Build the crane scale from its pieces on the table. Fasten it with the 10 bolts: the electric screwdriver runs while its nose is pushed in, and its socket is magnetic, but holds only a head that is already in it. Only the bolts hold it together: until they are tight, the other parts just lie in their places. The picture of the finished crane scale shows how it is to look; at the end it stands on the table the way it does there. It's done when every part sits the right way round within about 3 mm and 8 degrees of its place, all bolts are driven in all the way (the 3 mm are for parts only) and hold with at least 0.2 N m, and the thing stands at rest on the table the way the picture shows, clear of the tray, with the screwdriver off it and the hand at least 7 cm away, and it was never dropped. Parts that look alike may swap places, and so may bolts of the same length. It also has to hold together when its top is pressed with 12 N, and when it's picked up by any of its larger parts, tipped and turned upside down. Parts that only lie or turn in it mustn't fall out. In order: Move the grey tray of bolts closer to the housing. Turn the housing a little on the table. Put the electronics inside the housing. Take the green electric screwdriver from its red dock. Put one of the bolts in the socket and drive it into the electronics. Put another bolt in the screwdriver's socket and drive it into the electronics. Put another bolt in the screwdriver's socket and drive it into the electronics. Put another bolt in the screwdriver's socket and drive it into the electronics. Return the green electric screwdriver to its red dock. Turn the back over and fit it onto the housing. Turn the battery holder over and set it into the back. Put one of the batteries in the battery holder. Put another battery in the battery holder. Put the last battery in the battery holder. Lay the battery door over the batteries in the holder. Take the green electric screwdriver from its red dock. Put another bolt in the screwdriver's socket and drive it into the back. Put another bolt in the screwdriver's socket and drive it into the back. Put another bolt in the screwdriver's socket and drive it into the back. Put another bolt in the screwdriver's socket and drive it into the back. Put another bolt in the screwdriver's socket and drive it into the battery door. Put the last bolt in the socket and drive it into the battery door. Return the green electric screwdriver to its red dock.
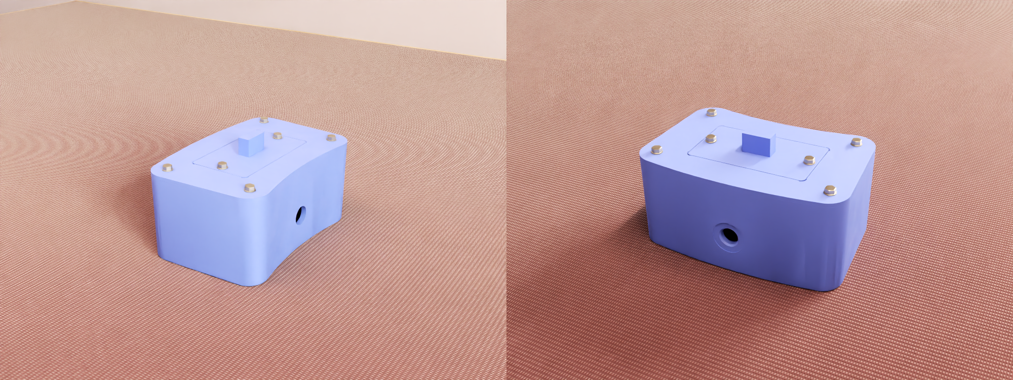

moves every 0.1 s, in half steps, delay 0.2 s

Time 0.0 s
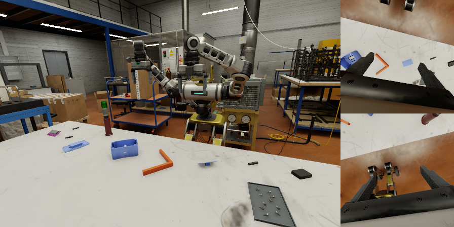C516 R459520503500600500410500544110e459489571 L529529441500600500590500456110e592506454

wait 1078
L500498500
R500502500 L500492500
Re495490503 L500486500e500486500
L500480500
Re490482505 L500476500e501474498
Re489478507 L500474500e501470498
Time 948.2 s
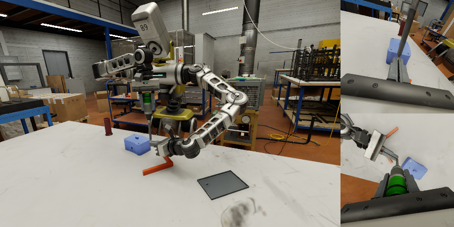C516 R478541418500600499400500491034e419499457 L478581418425520563565500576002e573538418

R500500500500516500500
R500500500500520500500
R500500500500518500500
R500500500500504500500
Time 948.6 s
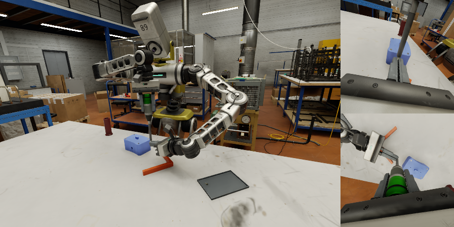C516 R478542418500600499400500501034e419499457 L478581418425520563565500576002e573538418

R500502500500492500500
R500502500500492500500
R499500502500496500500
hold
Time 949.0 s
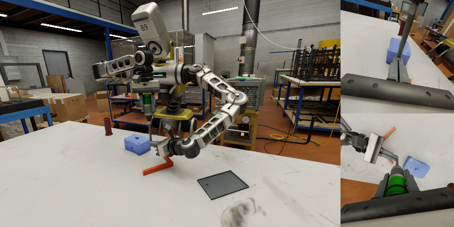C516 R478542418500600499400500501034e419499457 L478581418425521563564499576002e573538418

R500500500
hold
hold
hold
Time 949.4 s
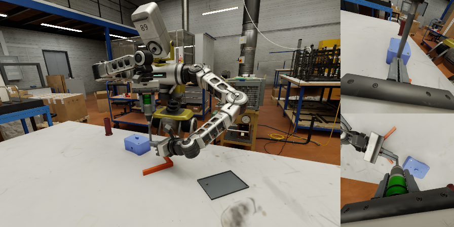C516 R478542418500600499400500500034e419499457 L478581418425521563565499576002e573538418

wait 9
L500500500500500500540
L500500500500500500540
L500500500500500500540
L502500501500500500540
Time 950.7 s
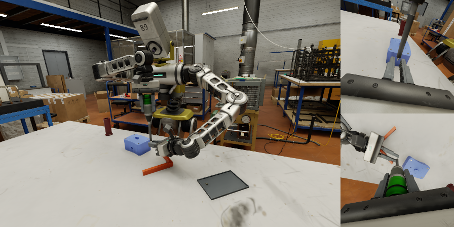C516 R478543418500600499400500500034e419499457 L478581418425521563565500576042e573537418

L502500501500500500540
L500502500500500500522
hold
hold
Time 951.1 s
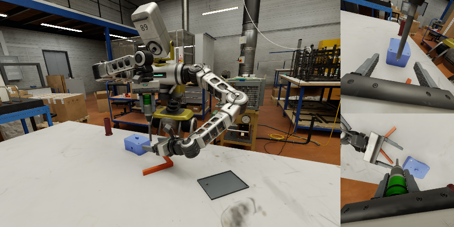C516 R478543418500600499400500500034e419499457 L478581418425521563565500576100e573537418

R500494500
R500490500
R496482505500502500500 L497500503
R490476512500506500500 L495502506497502497500
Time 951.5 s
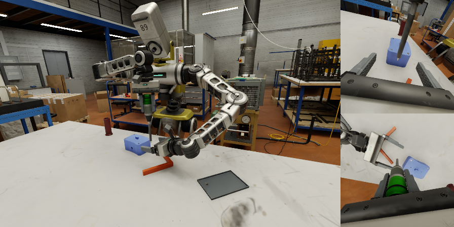C516 R478542418500600499400500500034e419499457 L478581418425520563565500576100e573538418

R476476525500512500500e470482514 L484510518492506491500
R455488543500520500500e443474527 L469520534485510484500
R438500557500528500500 L457528545480512480490
R429506565500532500500 L454530548481512482500
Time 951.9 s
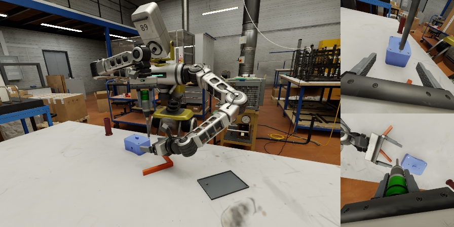C516 R473538423500600499400500509034e412495461 L474583422429529565568500574100e571537417

R427510567502534501500 L460526544486508486500
R430512567502534501500 L470520535492504494500
R439510559500530500500e436502553 L479514524
R457506542500522500500 L487508515
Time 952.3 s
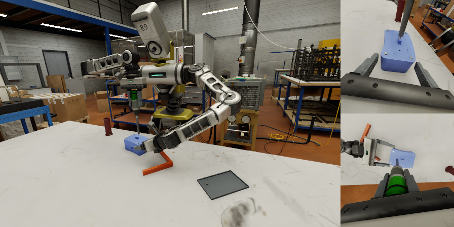C516 R458540437499600499405500533034e395496471 L466589431437542565572500569090e564537414

R475502523502512501500 L494504508
R489500509
hold
hold
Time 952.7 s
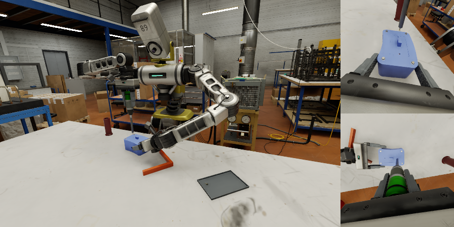C516 R451541443499600499409499542034e388496477 L464590433437542565572500569090e563538414

L500500500500500500460
L500500500500500500460
L500500500500500500460
L500500500498500499490
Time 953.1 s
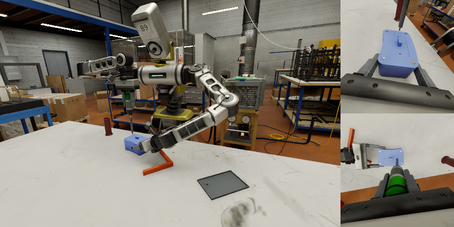C516 R451542443499600499409499542034e388496477 L464590433437542565572500569081e563538414

L500500500498500499490
L500500500500500500490
hold
hold
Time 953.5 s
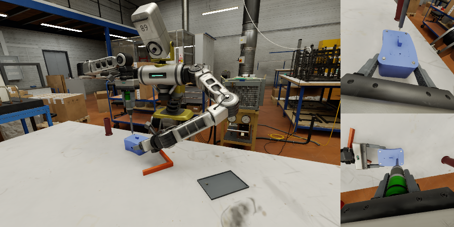C516 R451542443499600499409499542034e388496477 L464590433437542565572500569081e563538414

L500500500
hold
hold
hold
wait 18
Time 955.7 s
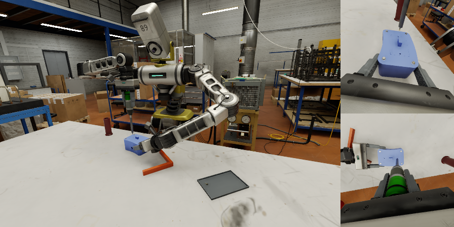C516 R451542443499600499409499542034e388496477 L464590433437542565572500569081e563538414

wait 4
R500502500
R500506503 L502502501
R500512503 L502504501
R499516502 L502506501
R499516502
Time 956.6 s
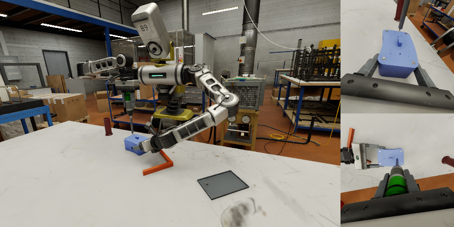C516 R451543443499600499409499542034e388497477 L464590433437542565572500569081e563538414

R499510502
R500504500
hold
hold
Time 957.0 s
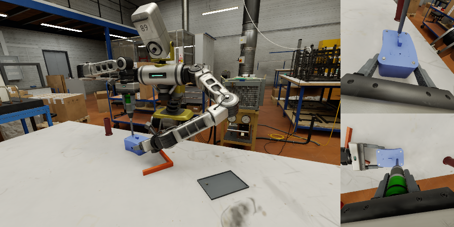C516 R451546444499600499409499542034e388499477 L464590433437542565572500569081e563538414

R500498500
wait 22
R501496498
hold
R500498500
hold
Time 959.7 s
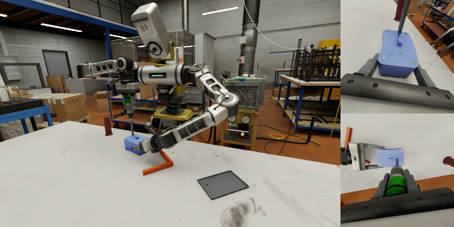C516 R451546444499600499409499542034e388499477 L464590433437542565572500569081e563538414

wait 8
R500500500
R500504500
R501506498
R501506498
R500504500
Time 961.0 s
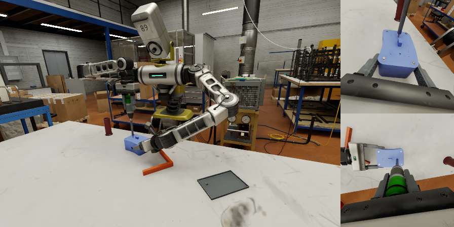C516 R451547444499600499409499542034e388499477 L464590433437542565572500569081e563538414

R500504500
R500504500
R500504500
R500506500
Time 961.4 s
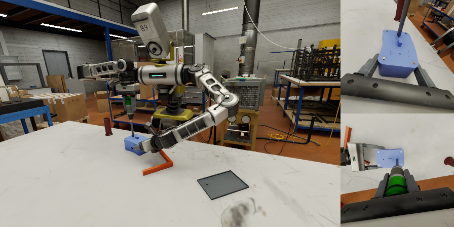C516 R451548444499600499409499542034e388500477 L464590433437542565572500569081e563538414

R500508500
hold
hold
R500508500
hold
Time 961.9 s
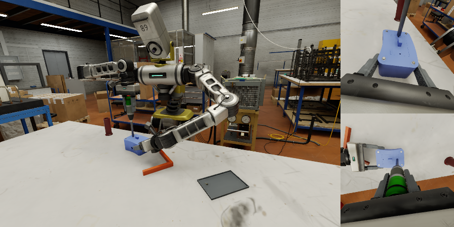C516 R451548444499600499409499542034e388500477 L464590433437542565572500569081e563538414

hold
hold
R500508500
hold
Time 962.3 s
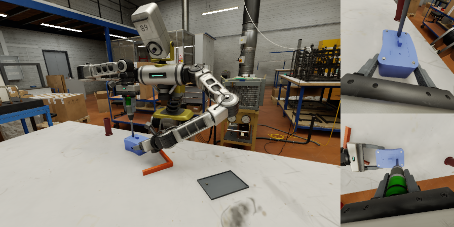C516 R451548444499600499409499542034e388500477 L464590433437542565572500569081e563538414

hold
hold
R500508500
hold
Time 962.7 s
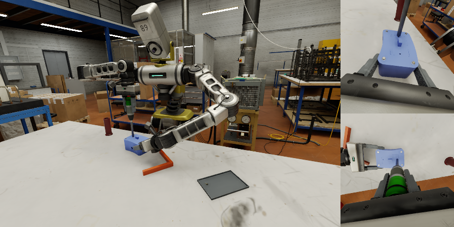C516 R451548444499600499409499542034e388500477 L464590433437542565572500569081e563538414

hold
hold
hold
R500508500
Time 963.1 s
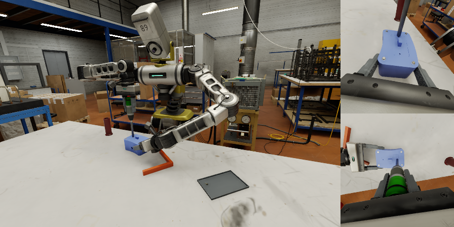C516 R451549444499600499409499542034e388500477 L464590433437542565572500569081e563538414

hold
hold
R500508500
hold
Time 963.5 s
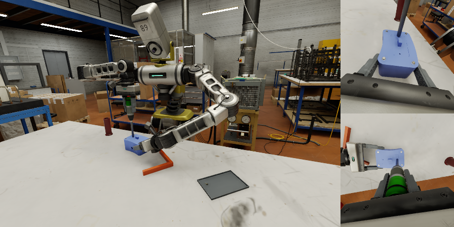C516 R451549444499600499409499542034e388500477 L464590433437542565572500569081e563538414

hold
R500508500
hold
hold
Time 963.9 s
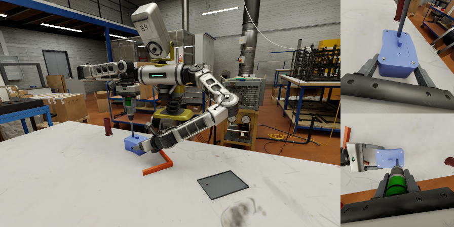C516 R451549444499600499409499542034e388500477 L464590433437542565572500569081e563538414

R500510500
hold
hold
hold
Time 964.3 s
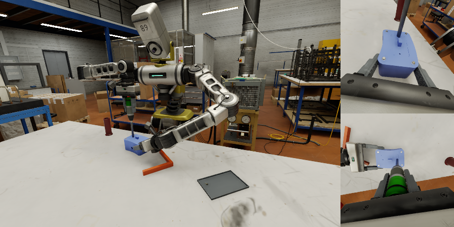C516 R451549444499600499409499542034e388501477 L464590433437542565572500569081e563538414

hold
hold
hold
hold
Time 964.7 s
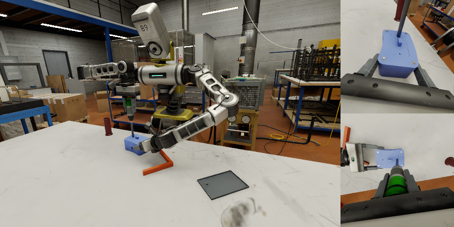C516 R451549444499600499409499542034e388501477 L464590433437542565572500569081e563538414

R500510500
hold
R500508500
hold
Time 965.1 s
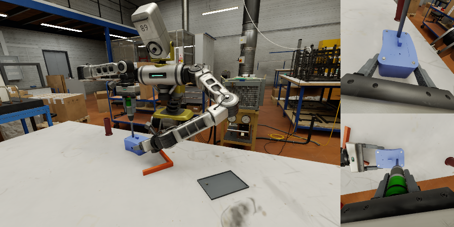C516 R451549444499600499409499542034e388501477 L464590433437542565572500569081e563538414

hold
hold
hold
Re502576494
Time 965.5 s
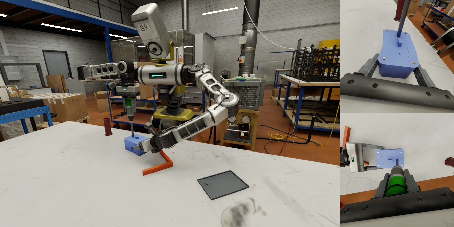C516 R451549444499600499409499542034e388501477 L464590433437542565572500569081e563538414

Re502576494
hold
hold
hold
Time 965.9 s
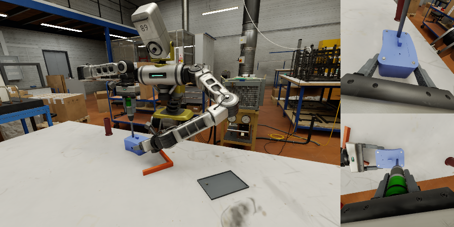C516 R451549444499600499409499542034e388501477 L464590433437542565572500569081e563538414

hold
hold
hold
hold
